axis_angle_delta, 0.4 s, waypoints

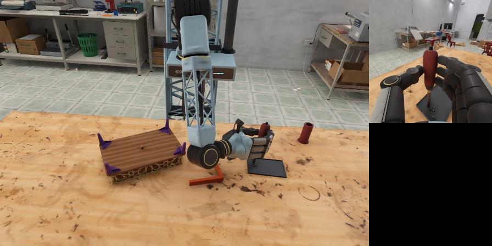R 585 302 139, -59 80 -11, 80 59 -1, 29, tips 0 -28 176, 30 24 178, 0 24 178, -30 21 178. Camera 1359 60 702, -83 -6 -56, -8 100 2

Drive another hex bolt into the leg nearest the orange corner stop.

position: 0.0 0.1 1.3; rotation: -0.64 -0.71 -0.31 0.8; gripper: 1.4; thumb: 0.0 2.2 -0.8; index: 0.0 -1.3 -0.5; middle: 0.0 -1.3 -0.4; ring: 0.0 -1.0 -0.4
